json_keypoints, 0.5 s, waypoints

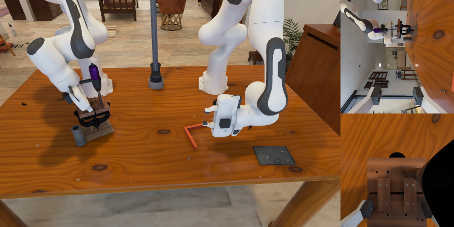R 405 -297 167, -16 31 -94, 90 45 0, 80. L 512 200 151, 0 -100 0, 0 0 -100, 52. Camera 1118 3 669, -78 6 -63, 7 100 1
{"right": {"points": [423.8, -333.9, 279.6, 360.4, -319.2, 167.1, 450.0, -274.6, 166.9]}, "left": {"points": [511.6, 319.9, 150.9, 511.8, 199.9, 115.1, 512.0, 200.0, 186.9]}}

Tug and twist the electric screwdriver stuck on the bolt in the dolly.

{"right": {"points": [423.4, -334.6, 279.5, 384.6, -307.6, 166.9, 424.9, -287.6, 166.9]}, "left": {"points": [511.5, 320.0, 151.0, 511.7, 200.0, 115.1, 512.0, 200.0, 187.0]}}
